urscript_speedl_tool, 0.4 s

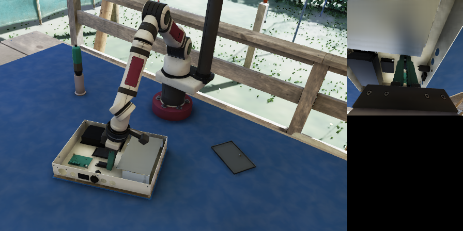R -134 739 726, -17 98 7, -19 4 -98, 6. Camera 768, 6 58 81, 100 -9 0

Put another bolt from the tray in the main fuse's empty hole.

speedl(in_tool([0.000, 0.000, 0.002, 0.00, 0.00, 0.00]), a=5)
rq_move(189)
